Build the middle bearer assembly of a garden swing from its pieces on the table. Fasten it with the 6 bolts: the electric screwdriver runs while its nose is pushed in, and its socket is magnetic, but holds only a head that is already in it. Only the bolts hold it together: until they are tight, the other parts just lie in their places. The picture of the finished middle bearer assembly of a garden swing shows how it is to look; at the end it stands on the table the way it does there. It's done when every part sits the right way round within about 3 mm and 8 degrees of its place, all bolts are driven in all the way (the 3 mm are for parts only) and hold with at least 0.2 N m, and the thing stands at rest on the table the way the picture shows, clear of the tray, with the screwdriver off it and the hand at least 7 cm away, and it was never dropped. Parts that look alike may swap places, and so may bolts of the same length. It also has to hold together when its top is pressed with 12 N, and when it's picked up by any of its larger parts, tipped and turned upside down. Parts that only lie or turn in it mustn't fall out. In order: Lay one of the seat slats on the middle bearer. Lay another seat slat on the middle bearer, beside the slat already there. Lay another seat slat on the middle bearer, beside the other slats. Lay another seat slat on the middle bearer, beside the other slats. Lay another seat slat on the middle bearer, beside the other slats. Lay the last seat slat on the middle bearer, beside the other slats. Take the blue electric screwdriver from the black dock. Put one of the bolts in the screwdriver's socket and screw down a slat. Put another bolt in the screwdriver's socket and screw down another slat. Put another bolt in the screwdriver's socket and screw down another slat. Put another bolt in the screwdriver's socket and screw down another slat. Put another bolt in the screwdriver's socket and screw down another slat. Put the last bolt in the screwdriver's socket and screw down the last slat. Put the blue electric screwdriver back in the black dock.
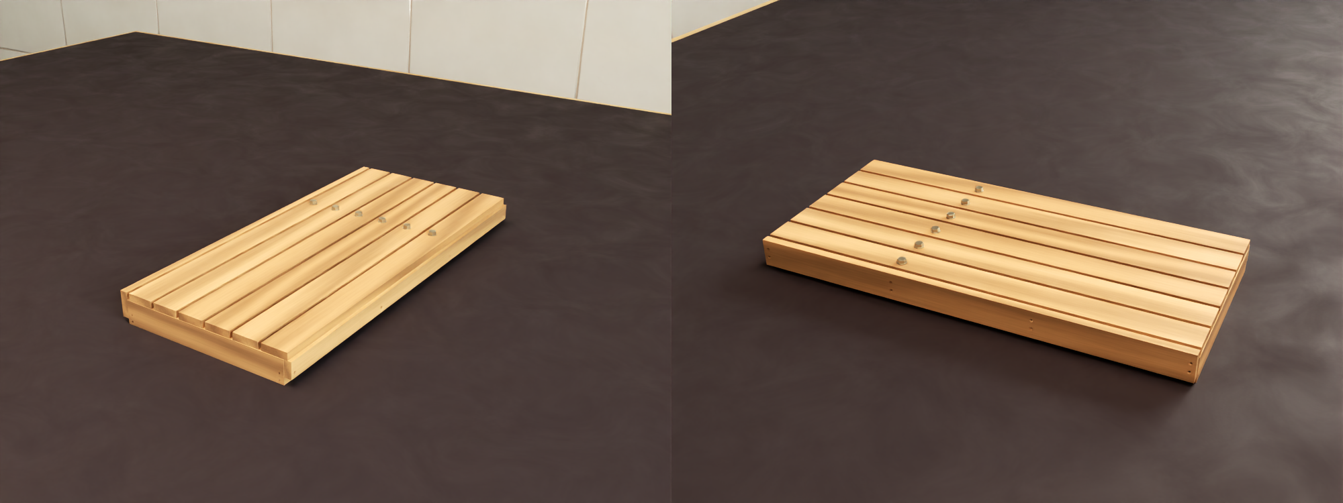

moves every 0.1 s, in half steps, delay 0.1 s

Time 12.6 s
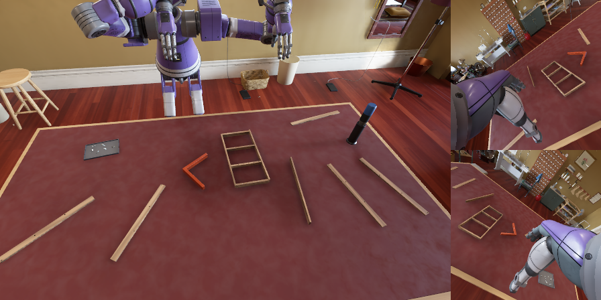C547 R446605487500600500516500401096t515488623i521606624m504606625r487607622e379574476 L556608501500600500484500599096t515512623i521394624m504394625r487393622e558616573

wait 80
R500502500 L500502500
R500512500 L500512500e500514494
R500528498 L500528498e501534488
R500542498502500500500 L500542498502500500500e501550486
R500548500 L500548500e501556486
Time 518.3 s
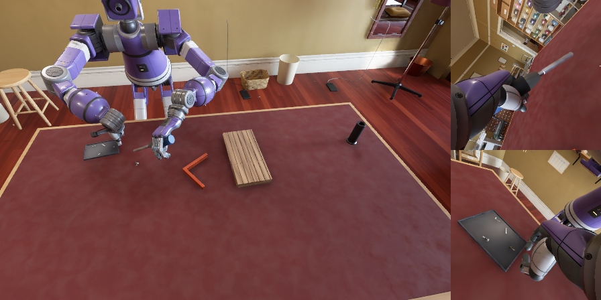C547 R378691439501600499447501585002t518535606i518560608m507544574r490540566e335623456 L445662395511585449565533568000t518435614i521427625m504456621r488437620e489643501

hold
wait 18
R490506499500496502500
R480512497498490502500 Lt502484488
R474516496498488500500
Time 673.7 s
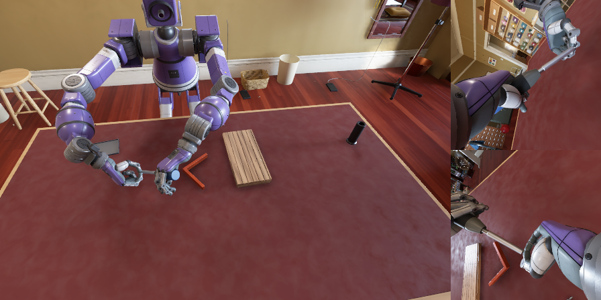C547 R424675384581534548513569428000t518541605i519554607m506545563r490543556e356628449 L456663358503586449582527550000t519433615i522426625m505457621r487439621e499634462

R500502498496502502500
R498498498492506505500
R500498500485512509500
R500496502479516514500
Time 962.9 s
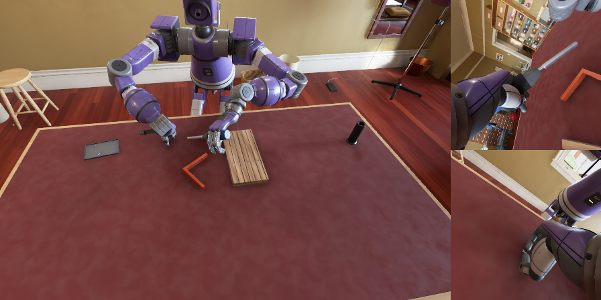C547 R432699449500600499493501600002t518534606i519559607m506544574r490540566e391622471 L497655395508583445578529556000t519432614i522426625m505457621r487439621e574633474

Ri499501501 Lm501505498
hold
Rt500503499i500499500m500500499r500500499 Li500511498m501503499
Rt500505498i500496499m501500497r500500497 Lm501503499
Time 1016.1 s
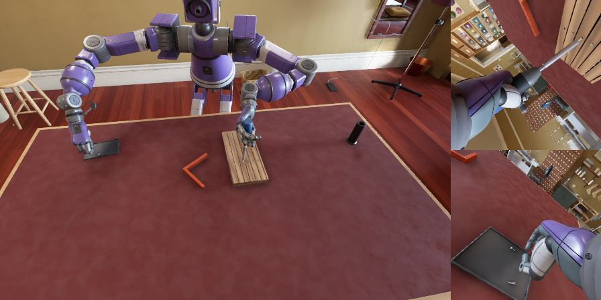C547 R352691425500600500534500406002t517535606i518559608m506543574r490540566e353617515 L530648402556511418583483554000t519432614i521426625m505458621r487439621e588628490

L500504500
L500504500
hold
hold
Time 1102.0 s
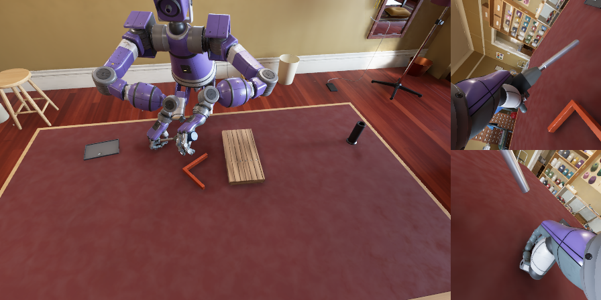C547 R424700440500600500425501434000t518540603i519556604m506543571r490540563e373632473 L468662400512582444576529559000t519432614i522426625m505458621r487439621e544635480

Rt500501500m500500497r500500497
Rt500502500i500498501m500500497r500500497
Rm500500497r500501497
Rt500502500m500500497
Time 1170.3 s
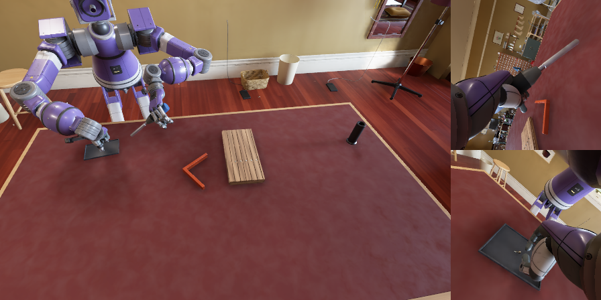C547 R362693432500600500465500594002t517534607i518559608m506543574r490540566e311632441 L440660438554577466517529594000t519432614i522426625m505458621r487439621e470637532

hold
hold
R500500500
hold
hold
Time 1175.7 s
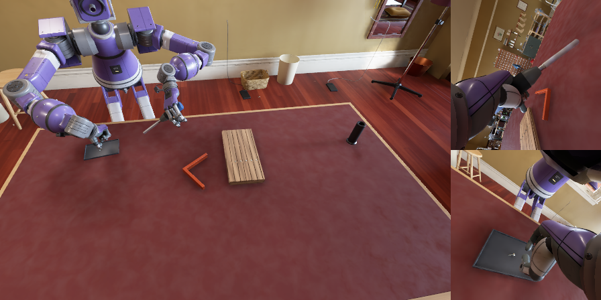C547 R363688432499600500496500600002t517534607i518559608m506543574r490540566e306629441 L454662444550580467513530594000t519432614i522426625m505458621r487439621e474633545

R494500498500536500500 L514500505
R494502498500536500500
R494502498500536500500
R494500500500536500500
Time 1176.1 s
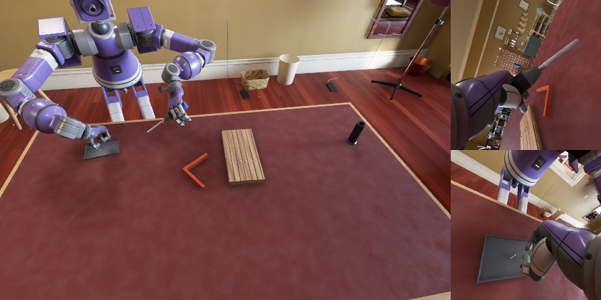C547 R362688432499600499524501597002t517534607i518559608m506543574r490540566e298629442 L457662445549580467513531594000t519432614i522426625m505458621r487439621e475632549

R494502500500536498500
R494502498500536498500e463496509
R494500498500536500500
R496500498500536500500
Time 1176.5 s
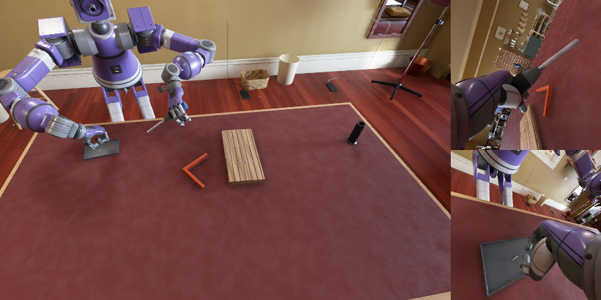C547 R360688431500600499550501587002t517534607i518559608m506543574r490540566e290630444 L457662445549580467513531594000t519432614i522426625m505458621r487439621e475632549

R494502498500538500500
R492502499500538498500
R494502498500536498500
R496502496500536500500
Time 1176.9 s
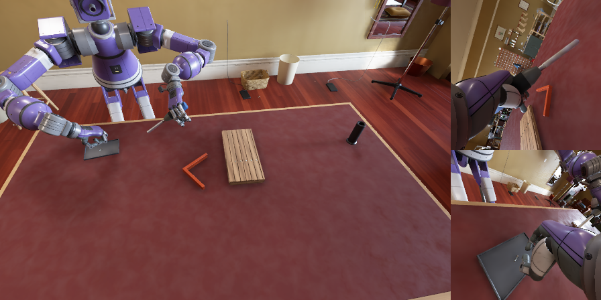C547 R359689431500600500573501569002t517534607i518559608m506543574r490540566e282630446 L457662445549580467513531594000t519432614i522426625m505458621r487439621e475632549

R496504498500536500500e469490512
R494504498500536500500
R492500499500534498500
R492500501500536498500
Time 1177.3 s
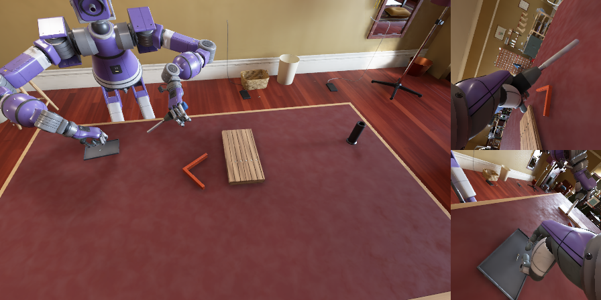C547 R358689431499600500589501546002t517534607i518559608m506543574r490540566e275628449 L457662445549580467513531594000t519432614i522426625m505458621r487439621e475632549

R494500498500536500500
R494502498500536500500
R494500500500536500500
R494500500500536500500
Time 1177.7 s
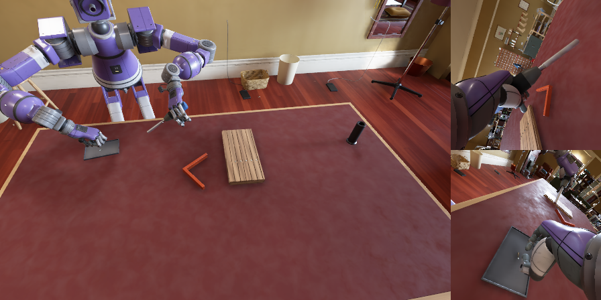C547 R357689430500600500598501520002t517534607i518559608m506543574r490540566e269627453 L457662445549580467513531594000t519432614i522426625m505458621r487439621e475632549

R494500498498536500500 L500498502500500502500
R492500499500538500500
R494500498500538498500 L498498500
R494502500500536500500
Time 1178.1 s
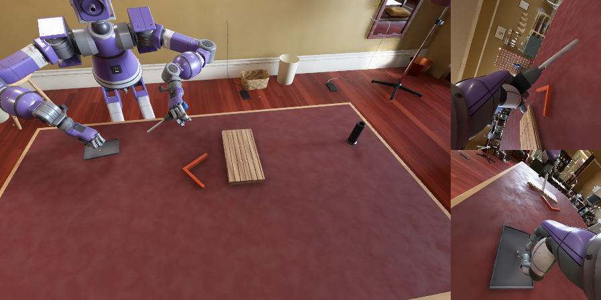C547 R355689430500600500600500491002t517534607i518559608m506543574r490540566e264626456 L457662445549581467513531594000t519432614i522426625m505458621r487439621e475632549

R494502498500536500500e488492507
R496502498500536500500
R496502498500536500500
R494502498500538500500
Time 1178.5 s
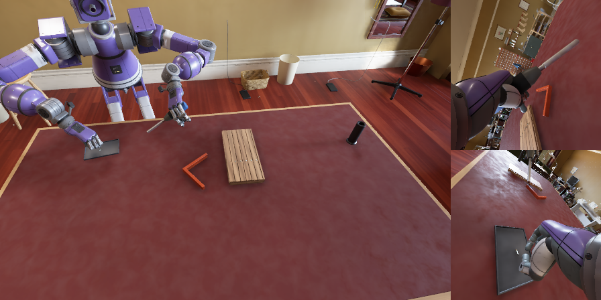C547 R354690430500600500594500465002t517534607i518559608m506543574r490540566e262625457 L457662445549581467513531594000t519432614i522426625m505458621r487439621e475633549

R494502498500538500500
R494500498500536500500
R494500500500536500500
R494500500500536500500
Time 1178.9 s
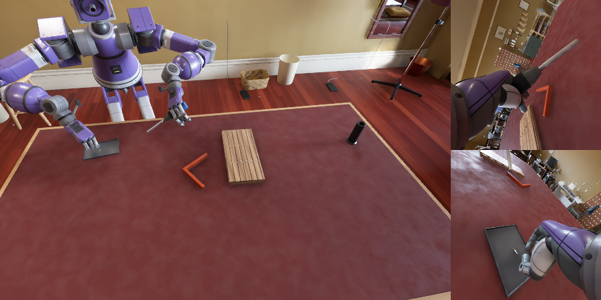C547 R353690429500600500580500440002t517534607i518559608m506543574r490540566e261627458 L457662445549581467513531594000t519432614i522426625m505458621r487439621e475632549

R496502500500532500500
R498502500498526500500
R498502500500516500500
hold
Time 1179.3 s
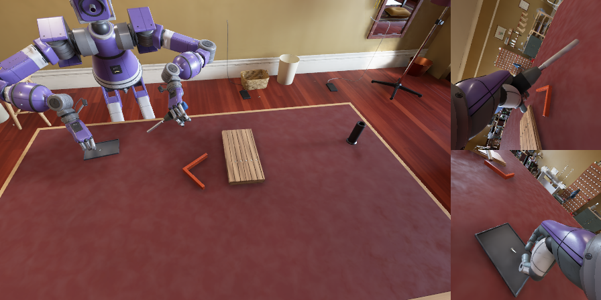C547 R352690429500600500565500424002t517534607i518559608m506543574r490540566e262629458 L457662445549581467513531594000t519432614i522426625m505458621r487439621e475632549

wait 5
Lt502480485
Lm500506496
hold
Lm500506497
Lm500505498
Li499511499
hold
hold
Li499511498
hold
hold
hold
R504502502
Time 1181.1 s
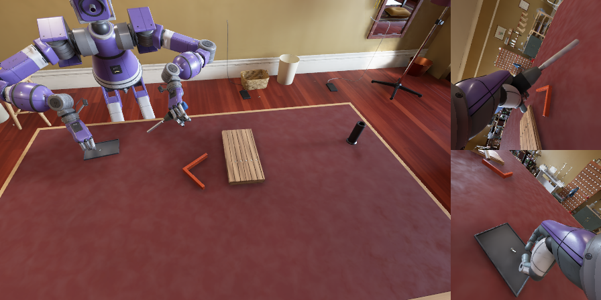C547 R352691429500600500564500423002t517534607i518559608m506543574r490540566e262629458 L457662445549581467513531594000t518432614i521426625m505458621r487439621e475632549

R513508507
R519514511500500502500
R521520510
R519524509e519510489
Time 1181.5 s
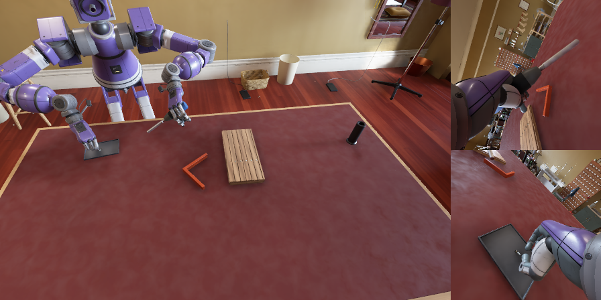C547 R355693431499600500564501423002t517534607i518559608m506543574r490540566e264631457 L457662445549581467513531594000t518432614i521426625m505458621r487439621e475632549

R508524505
R502520500
R500518500
R502512500500498500500
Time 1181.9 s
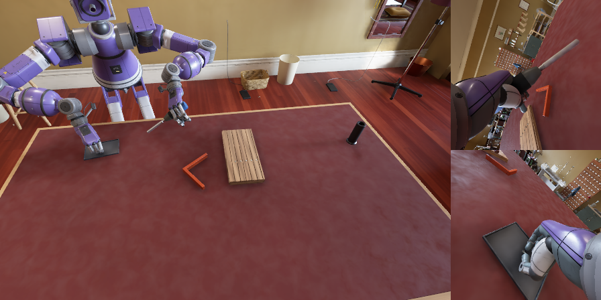C547 R357698431499600500564501423002t517534607i518559608m506543574r490540566e267633455 L457662445549581467513531594000t518432614i521426625m505458621r487439621e475632549

R500508498
R498508498
Ri500501501
hold
Rt500501500
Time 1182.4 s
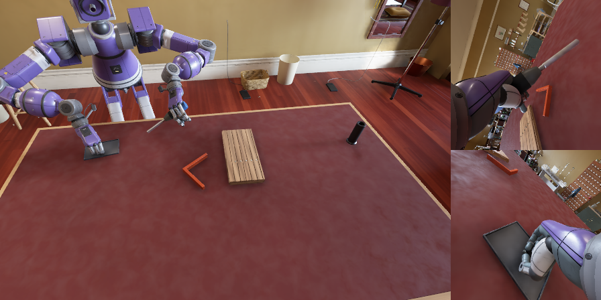C547 R357699431499600500565500424002t518534606i519559607m506543574r490540566e267634455 L457662445549581467513531594000t518432614i521426625m505458621r487439621e475632549

Rt500504499i500499500m500500499r500500499
Rt500506498i500496499m500500497r500500497
Rt501506497i501495498
Rm500500497r500500497
Ri500498500m500500497r500500497
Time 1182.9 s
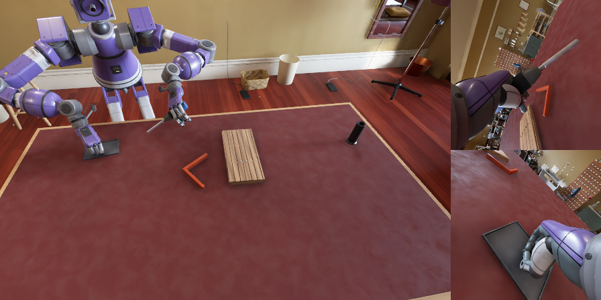C547 R357699431499600500565501424000t518540604i519555605m507543571r490540563e267634455 L457662445549581467513531594000t518432614i521426625m505458621r487439621e475632549

Rt500502500m500500497
Rm500500497r500500497
Rt500501501i500499501m500500497
Rt500500501m500500497r500501497
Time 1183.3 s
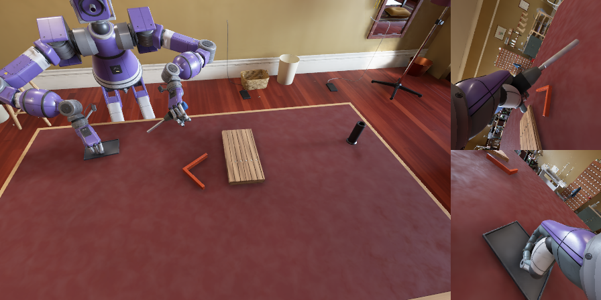C547 R357699431499600500565501424000t518540604i519555605m507543568r490540559e267634455 L457662445549581467513531594000t518432614i521426625m505458621r487439621e475632549

Rt500499501i500500501m500501498r500501499 Li500511498
Rm500501500r500501500
Rm500500502r500500502
R498506500t500502499i500499500m500500503r500500503
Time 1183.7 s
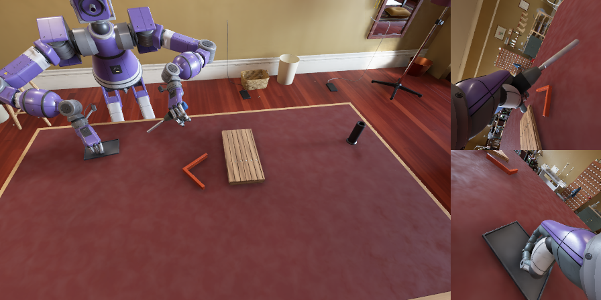C547 R357699431499600500565501424000t518540605i519554606m507544566r490542558e267634455 L457662445549581467513531594000t519432614i521426625m505458621r487439621e475632549

R498506500500502502500r500500502
R498506500t500503499
Ri500498500m500500499r500500499
Rm500500498r500501498
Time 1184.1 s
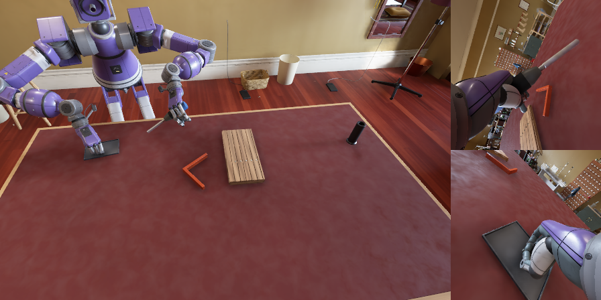C547 R357699431499600500564501423000t518540605i519554605m507544568r490541560e268634455 L457662445549581467513531594000t519432614i521426625m505458621r487439621e475632549

Rm500500497r500501498
R498504500t500504498r500501498
R498502500
R500498500
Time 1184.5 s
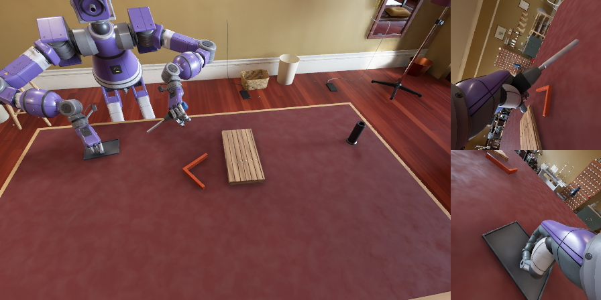C547 R357699431499600500564501423000t518540605i519554606m507544565r490543558e268634455 L457662445549581467513531594000t519432614i521426625m505458621r487439621e475632549

R500494500m500501499
R500486500i501497499
R498482500t500504498i501496498r500500499
R498478500m500500499
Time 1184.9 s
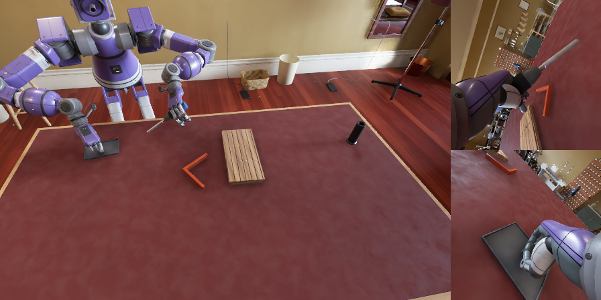C547 R357697431499600500564501423000t518541605i519554607m507545564r490543557e268633455 L457662445549581467513531594000t519432614i521426625m505458621r487439621e475632549

R500476500i500496498
R500482500r500500499
Ri501495498
Lt503480485
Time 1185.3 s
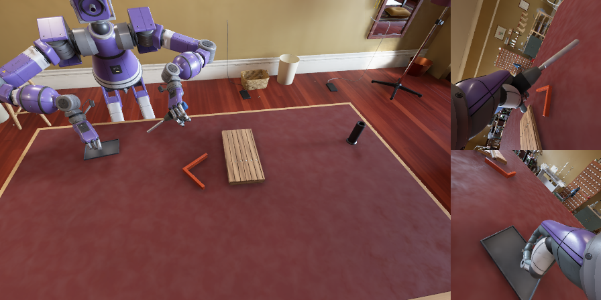C547 R357693431499600500564501423000t518541605i519554607m507545563r490543556e267632455 L457662445549581467513531594000t519432614i521426625m505458621r487439621e475632549

Rm500500499
Rt501505498
hold
R506492500502500498500
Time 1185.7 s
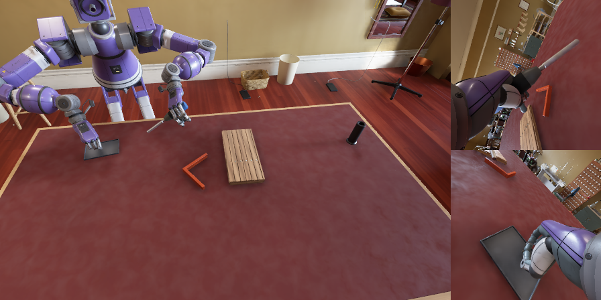C547 R357693431498600500564501423000t518541605i519554607m507545562r490543556e267632455 L457662445549581467513531594000t519432614i522426625m505458621r487439621e475632549

R514482501502502494500
R536480501505508486500
R558484504508512477500
R573486507510514471500e535518483
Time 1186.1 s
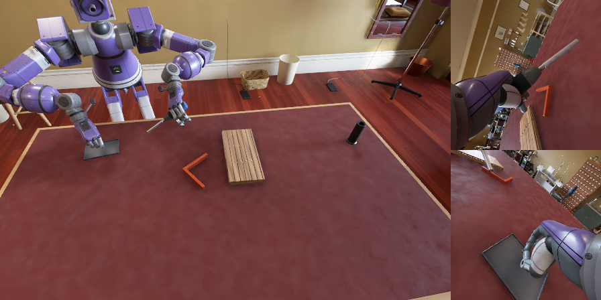C547 R363689431506600503561499421000t518541605i519554607m507545562r490543556e268632454 L457662445549581467513531594000t519432614i522426625m505458621r487439621e475632549

R579486506512516469500
R579484506514516469500
R573484505514514469500
R572482503514514469500
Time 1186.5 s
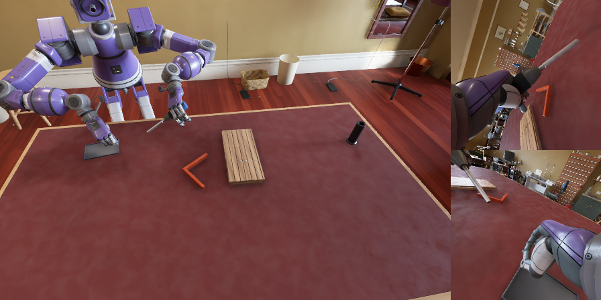C547 R381686433530595511551494414000t518541605i519554607m507545562r490543556e277637450 L457662445549581467513531594000t519432614i522426625m505458621r487439621e475633549

R576480502516516469500i501495497e545528491
R580480502518516471500
R578480502516514471500
R568484503516512473500 L500498500
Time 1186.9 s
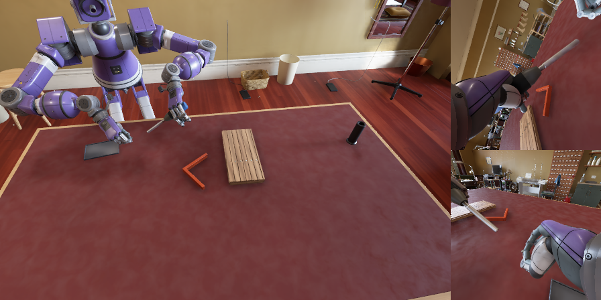C547 R399681433552584517539495408000t518541606i520554607m507545562r490543556e287643449 L457662445549581467513531594000t519432614i522426625m505458621r487439621e475633549

R554490504512508479500
R541490507507506485500
R529488508
R514492505e514496497
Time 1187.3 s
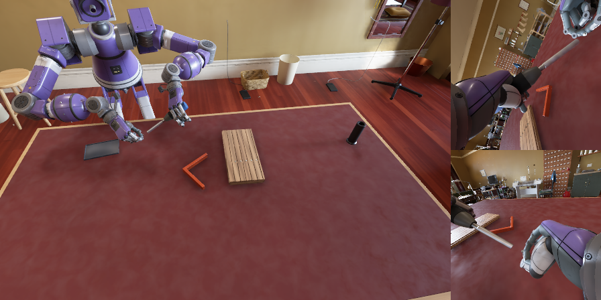C547 R411678435564574520533498406000t518541606i520554607m507545562r490543556e296650449 L457662445549581467513531594000t519432614i522426625m505458621r487439621e475633549

R504496502500500500500
hold
hold
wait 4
Rt501504498i500495496
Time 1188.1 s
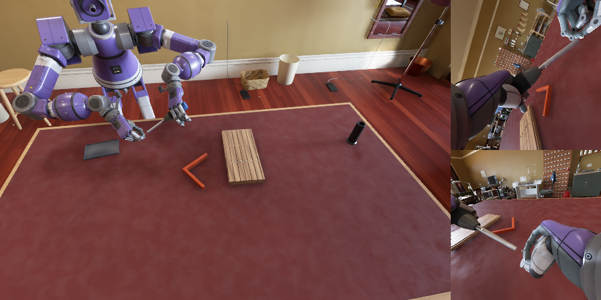C547 R412677435564574520533498406000t518541606i520554607m507545562r490543556e297649449 L457663445549581467513531594000t519432614i522426625m505458621r487439621e475633549

hold
hold
hold
R504498502
